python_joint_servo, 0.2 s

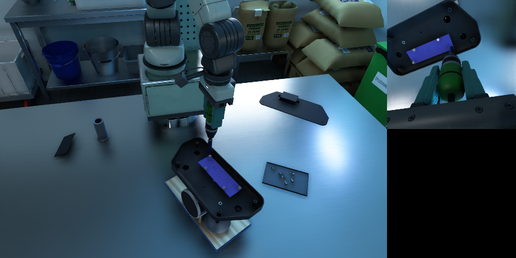R joints 8 17 24 122 -12 43 -78, 373 52 1046, 0 -2 -100, -98 -21 0, 36. Camera 883 -114 1517, -70 16 -69, 20 98 2
arm.servo_j([0.141, 0.296, 0.427, 2.122, -0.202, 0.758, -1.363])
arm.gripper.move(0.036)

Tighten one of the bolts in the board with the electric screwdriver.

arm.servo_j([0.133, 0.276, 0.442, 2.118, -0.190, 0.782, -1.366])
arm.gripper.move(0.026)
